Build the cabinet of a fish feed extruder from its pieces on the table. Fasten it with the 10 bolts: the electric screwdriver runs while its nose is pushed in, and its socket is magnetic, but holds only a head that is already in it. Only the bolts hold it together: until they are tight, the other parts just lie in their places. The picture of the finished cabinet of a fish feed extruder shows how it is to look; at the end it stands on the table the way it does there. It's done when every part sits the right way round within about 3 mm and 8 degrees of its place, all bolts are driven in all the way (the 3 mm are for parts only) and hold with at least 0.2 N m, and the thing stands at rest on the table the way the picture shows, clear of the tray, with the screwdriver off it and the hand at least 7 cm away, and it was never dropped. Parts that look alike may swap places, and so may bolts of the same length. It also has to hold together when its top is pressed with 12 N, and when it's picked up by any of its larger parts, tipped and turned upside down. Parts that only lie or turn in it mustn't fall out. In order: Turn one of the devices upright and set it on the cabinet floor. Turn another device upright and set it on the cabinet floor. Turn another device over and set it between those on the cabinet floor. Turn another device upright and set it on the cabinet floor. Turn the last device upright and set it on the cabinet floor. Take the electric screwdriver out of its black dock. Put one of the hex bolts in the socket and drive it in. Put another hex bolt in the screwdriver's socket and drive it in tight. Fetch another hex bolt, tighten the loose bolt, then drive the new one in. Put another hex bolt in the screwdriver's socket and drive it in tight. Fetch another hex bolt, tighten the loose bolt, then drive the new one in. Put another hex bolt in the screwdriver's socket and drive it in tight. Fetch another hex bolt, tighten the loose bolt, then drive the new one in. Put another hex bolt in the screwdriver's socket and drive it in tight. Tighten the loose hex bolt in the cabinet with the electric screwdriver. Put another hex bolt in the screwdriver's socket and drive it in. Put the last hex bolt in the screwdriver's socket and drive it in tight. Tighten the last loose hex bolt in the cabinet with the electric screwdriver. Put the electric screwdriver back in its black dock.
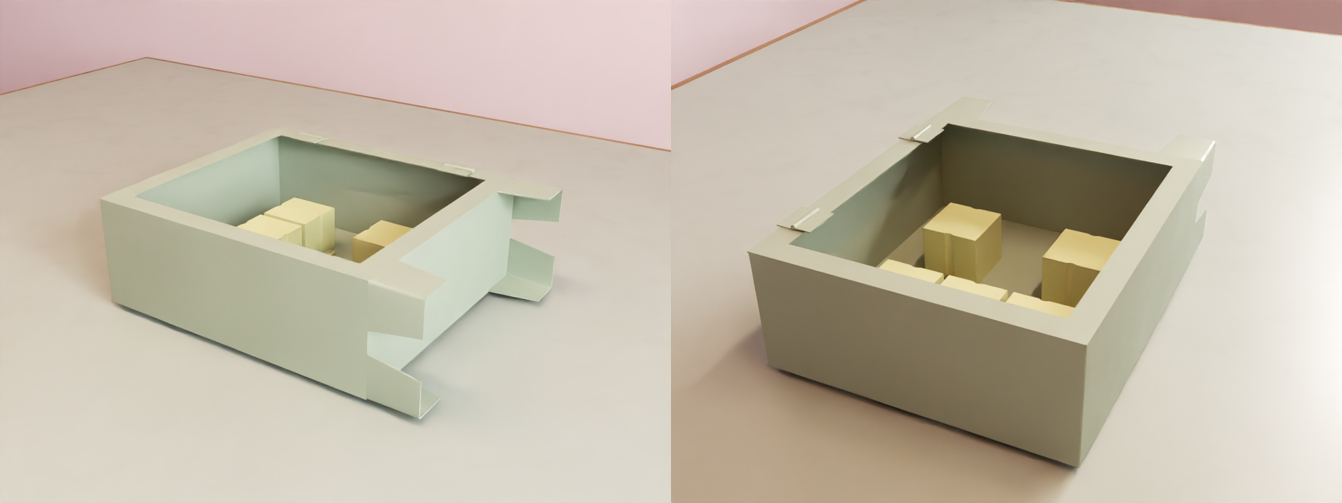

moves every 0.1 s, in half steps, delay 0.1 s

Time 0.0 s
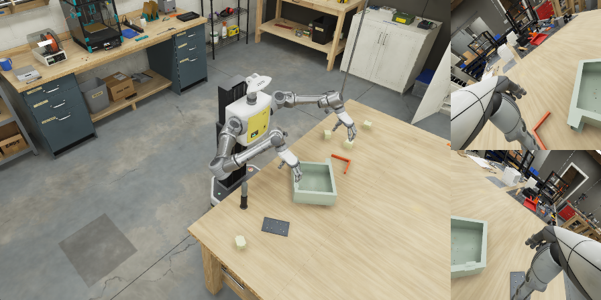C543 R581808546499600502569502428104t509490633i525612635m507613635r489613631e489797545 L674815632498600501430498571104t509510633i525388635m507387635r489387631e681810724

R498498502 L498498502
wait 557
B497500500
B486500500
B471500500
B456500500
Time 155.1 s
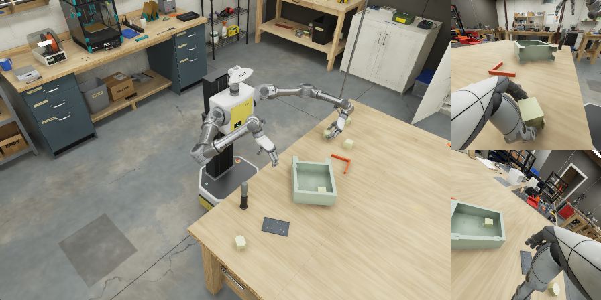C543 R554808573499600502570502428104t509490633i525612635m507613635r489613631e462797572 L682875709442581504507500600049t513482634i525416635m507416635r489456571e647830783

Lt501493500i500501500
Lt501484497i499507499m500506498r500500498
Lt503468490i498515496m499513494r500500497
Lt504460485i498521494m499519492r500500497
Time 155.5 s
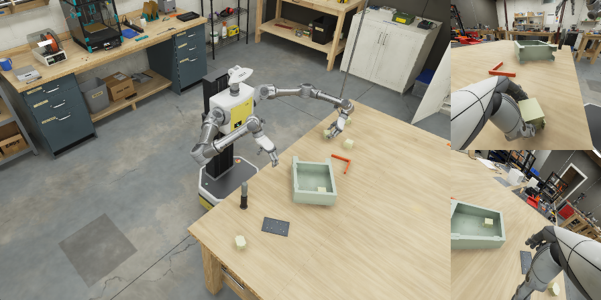C543 R554808573499600502570502428104t509490633i525612635m507613635r489613631e462797572 L682875709442581504507500600043t514478634i525419636m507419636r489456570e647830783

Lt504462486r500500497
Lt504460486i498525494m499522493r500500497
Lt504460486r500500497
Lt504460485r500500497
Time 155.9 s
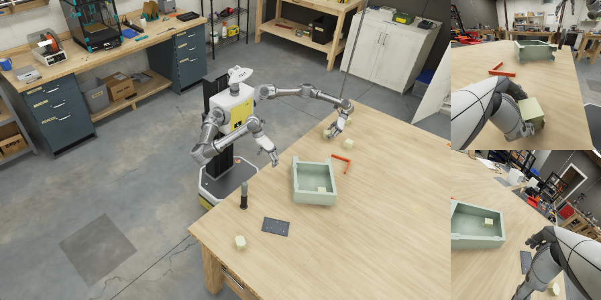C543 R554808573499600502570502428104t509490633i525612635m507613635r489613631e462797572 L682875709442581504507500600041t514477634i525419635m507420635r489456566e647830783

Lt504459485i498524494r500499497
Lt504459485r500499497
Lt504459485
Lt504459485r500499498
Lt504459485
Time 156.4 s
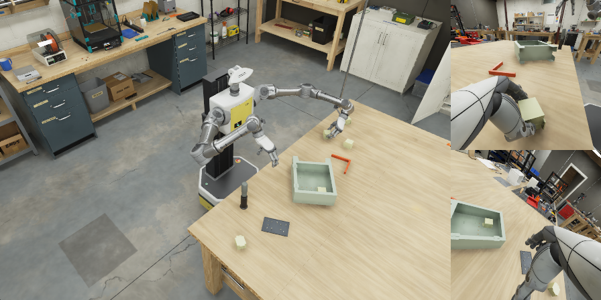C543 R554808573499600502570502428104t509490633i525612635m507613635r489613631e462797572 L682875709442581504507500600041t514477634i526420636m507420635r489455562e647830783

Lt504459485r500499499
Lt504459485r499499499
Lt504459485
Lt504459485
Lt504459485
Lt504459485
L498492502t504459485
L498484500t504459485
L492474494500506492500t504459485
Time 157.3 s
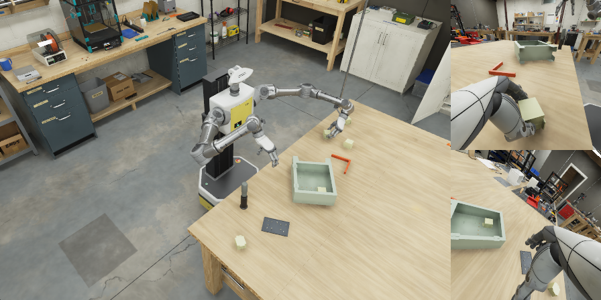C543 R554808573499600502570502428104t509490633i525612635m507613635r489613631e462797572 L682875709442581504507500600041t514477634i526420636m507420635r488454560e647830783

L485468483499516482500t504459485
L475470473495524472500t504459485
L470478463492532462500t504459485
L466488459490538456500t504459485
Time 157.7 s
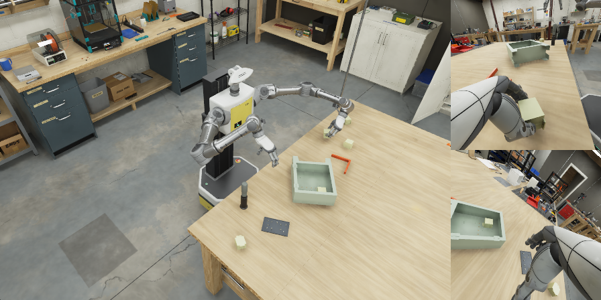C543 R554808573499600502569502428104t509490633i525612635m507613635r489613631e462797572 L680870705455589509519500598041t514477634i526420636m507421635r488454560e647827784

L466492459486540453500t504459485
L464492460482540455500t504459485
L464494462478540457500t504459485
L464496462476538459500t504459485
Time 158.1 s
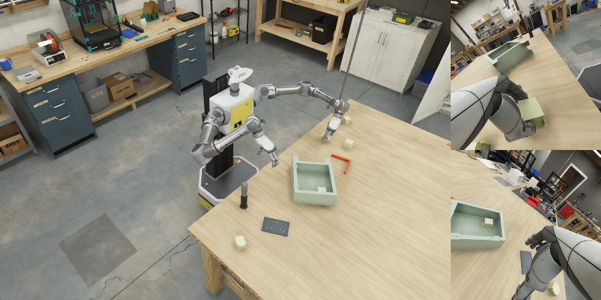C543 R554808573499600502570502428104t509490633i525612635m507613635r489613631e462797572 L674870697489599507547499588041t514477634i526420636m507421635r488454560e646826785

L466498463472538461500t503459485e493510514
L465500465470540463500t503459485
L465502469467540465500t503459485
L465504469465540469500t503459485
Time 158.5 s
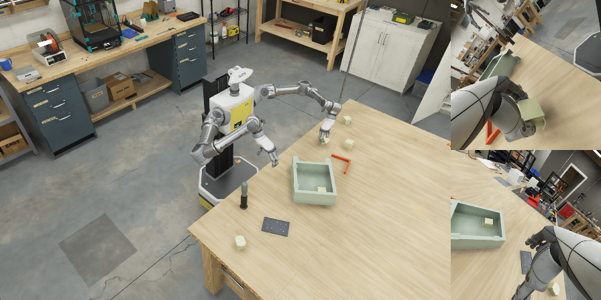C543 R554808573499600502570502428104t509490633i525612635m507613635r489613631e462798572 L669871689517598486569498572041t514477634i526420636m507421635r488454560e645828789

L469506467463540470500t503459485
L471506465461540472500t503459485
L471506465459540476500t503459485
L473508467457540480500t503459485
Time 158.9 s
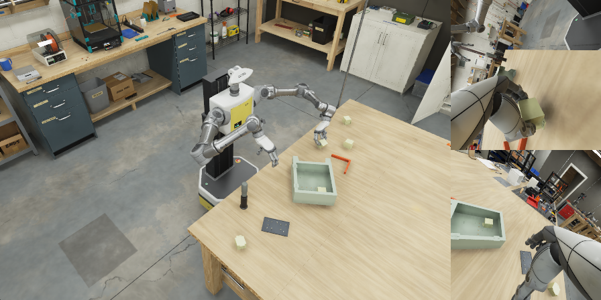C543 R554808573499600502570502428104t509490633i525612635m507613635r489613631e462798572 L664873681528585455587498550041t514477634i526420636m507421635r488454560e642835792

L475510467455538482500t503459485
L479516471459534484500t503459485m499520493
L483522477468528489500t503459485
L489524486480518493500t503459485
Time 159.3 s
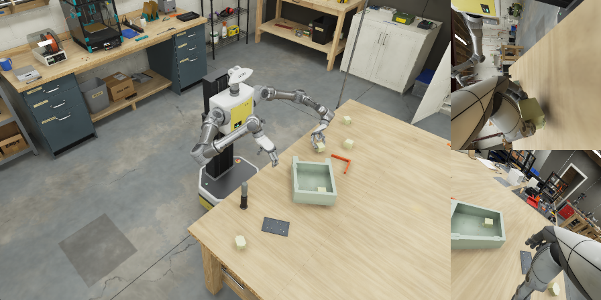C543 R554808573499600502570502428104t509490633i525612635m507613635r489613631e462798572 L660875673521563426597499526041t514477634i526420636m507421635r488454560e638849791

L494522494490508498500t503459485
L496516498t503459485
L498510500t503459485
Lt503459485
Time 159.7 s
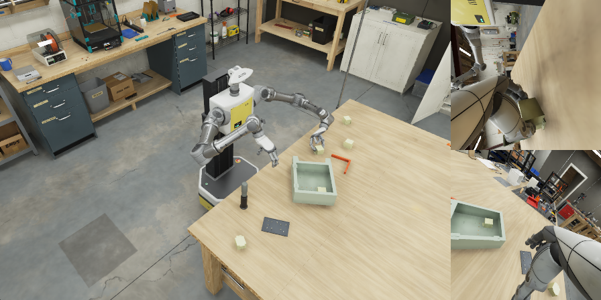C543 R554808573499600502570502428104t509490633i525612635m507613635r489613631e462798572 L659879671518558420598499521041t514477634i526420636m507421635r488454560e636855789

Lt503459485
Lt503459485
Lt503459485
Lt503459485
Lt503459485
Lt503459485
Lt503459485
Lt503459485
Lt503459485
Lt503459485
Lt503459485
Lt503459485
Lt503459485
Lt503459485
Lt503459485
Lt503459485
Lt503459485
Lt503459485
Lt503459485
Lt503459485
Lt503459485
Lt503459485
Lt502459485
Lt502459485
Lt502459485
Lt502459485
Lt502459485
Lt502459485
Lt502459485
Lt502459485
Lt502459485
Lt502459485
Lt502459485
Lt502459485
Lt502459485
Lt502459485
Lt502459485
Lt502459485
Lt502459485
Lt502459485
Lt502459485
Lt502459485
Lt502459485
Lt502459485
Lt502459485
Lt502459485
Lt502459485
Lt502459485
Lt502459485
Lt502459485
Lt502459484
Lt502459484
Lt502459485
Lt502459485
Lt502459485
Lt501459485
Lt501459485
Lt501459485
Lt501459485
Lt501459485
Lt501459485
Lt501459485
Lt501459485
Lt501459485
Lt501459485
Lt501459485
Lt501459485
Lt501459485
Lt501459485
Lt501459485
Lt501459485
Lt501459485
Lt501459485
Lt501459485
Lt501459485
Lt501459485
Lt501459485
Lt501459485
Lt501459485
Lt501459485
Lt501459485
Lt501459485
Lt501459485
Lt501459485
Lt501459485
Lt501459485
Lt501459485
Lt501459485
Lt500459485
Lt500459485
Lt500459485
Lt500459485
Lt500459485
Lt500459485
Lt500459485
Lt500459485
Lt500459485
Lt500459485
Lt500459485
Lt500459485
Lt500459485
Lt500459485
Lt500459485
Lt500459485
Lt500459485
Lt500459485
Lt500459485
Lt500459485
Lt500459485
Lt500459485
Lt500459485
Lt500459485
Lt500459485
Lt500459485
Lt500459485m500519494
Lt500459485
Lt500459485
Lt500459485
Lt500459485
Lt500459485
Lt500459485
Lt500459485
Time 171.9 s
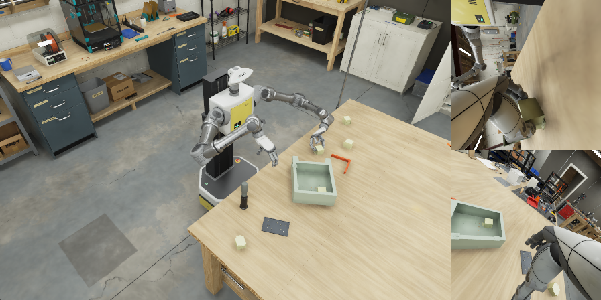C543 R554808573499600502570502428104t509490633i525612635m507613635r489613631e462798572 L659879671518558420598499521041t514478634i526420636m508421635r488454560e636856789

Lt500459485
Lt500459485
Lt500459485
Lt500459485
Lt500459485
Lt500459485
Lt500459485
Lt500459485
Lt500459485
Lt500459485
Lt500461486i498522494
Lt499464488i498521495m499517495
L498504502t499470491i498517496m499514496
Lt499487498i499507499m500506499
Lt500501500i500499500m501500500
Lm500499500
Li500499500
Lt500499500i500499500m500499500
Lt500502500i500497500m500497500
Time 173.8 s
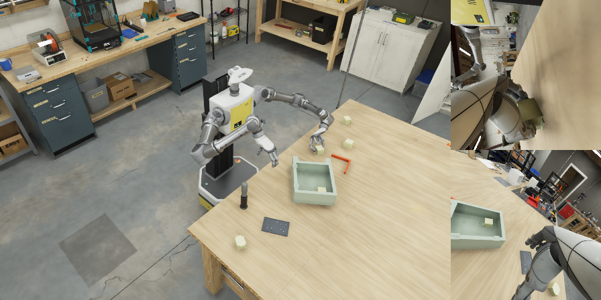C543 R554808573499600502570502428104t509490633i525612635m507613635r489613631e462798572 L659880671518558420598499521046t514480634i526417636m508419636r488454560e636856789

Lt499507500i500493500m500493500r500501504
L498498500t499508500i500493500m499493500r501503507
Lt499504500i500497500m499497500r501503507
Li500501500r500501506
L498496502t500502500i500498500m500498500r500500504
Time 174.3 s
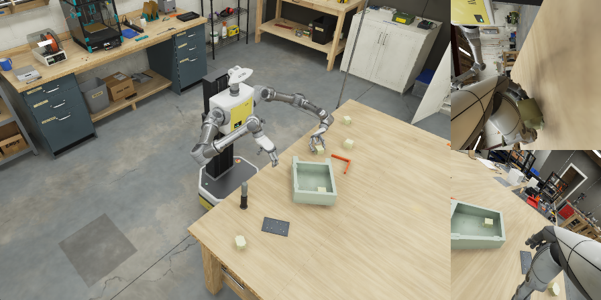C543 R554808573499600502570502428104t509490633i525612635m507613635r489613631e462798572 L659880671518558421598499521060t512487634i526411636m507412636r489457567e636856789

L498494504t500501500i500500499m500499500
L498484508t500503500i500497500m500497500e504486504
L498474512r500500501
L495464518
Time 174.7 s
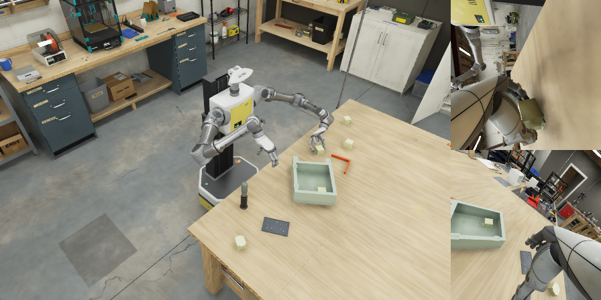C543 R554808573499600502570502428104t509490633i525612635m507613635r489613631e462798572 L659879671518558421598499521062t512488634i526410635m507410636r489457570e636854790

L493464522
L493468520
L495474514
L498484508
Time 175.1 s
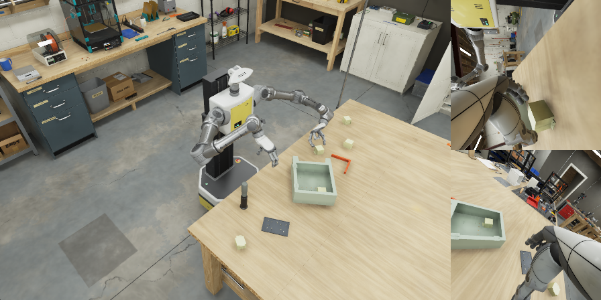C543 R554808573499600502569502428104t509490633i525612635m507613635r489613631e462797572 L658872675518558421598498521065t512490634i526408636m507409636r489457571e636850793

hold
hold
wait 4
R498496500 L498496500
R498490500 L498488500e502490496
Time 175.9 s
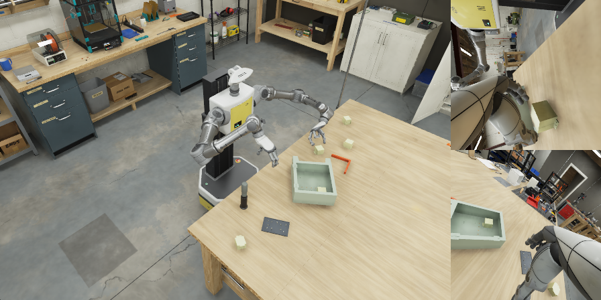C543 R554808573499600502570502428104t509490633i525612635m507613635r489613631e462797572 L658870676518558421598499521065t512490634i526408636m507409636r489457571e636849794

R498478502 L498478502e502478496
R498466502e502468500 L498466502e502466496
R498458502e502460500 L498456502e502460496
R498448502e502452498 L498446500e502450494
